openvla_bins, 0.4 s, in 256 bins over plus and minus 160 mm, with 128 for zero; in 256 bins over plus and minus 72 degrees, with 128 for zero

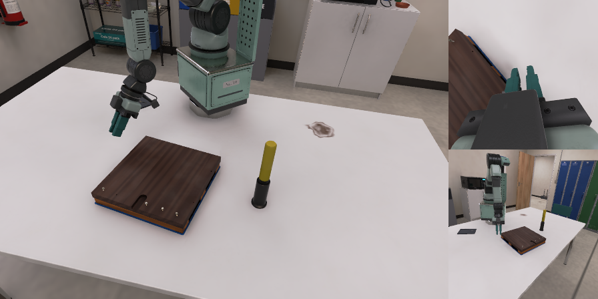R -360 -61 946, -45 86 24, -62 -49 61, 15. Camera 684, 5 -76 -65

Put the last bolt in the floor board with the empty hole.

121 84 187 135 153 132 41
